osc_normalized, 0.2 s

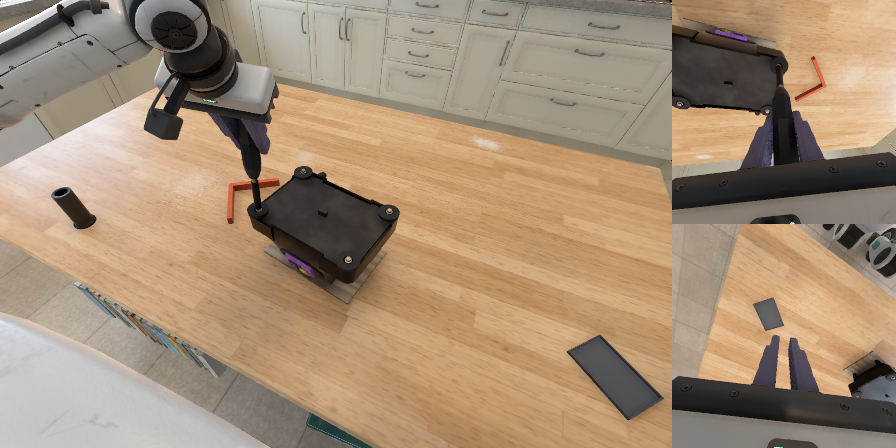R 406 -288 288, 24 9 -97, -35 94 0, 16. L 497 348 276, 47 19 -86, -23 97 8, 28. Base. Head 25 47. Camera 142 33 569, 62 29 -73, 42 -91 0

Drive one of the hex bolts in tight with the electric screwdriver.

[0.000, 0.000, 0.000, 0.000, 0.000, 0.000, 0.76, -0.008, 0.030, 0.002, -0.031, -0.002, -0.002, 0.71, 0.000, 0.000, 0.000, 0.000, 0.000]
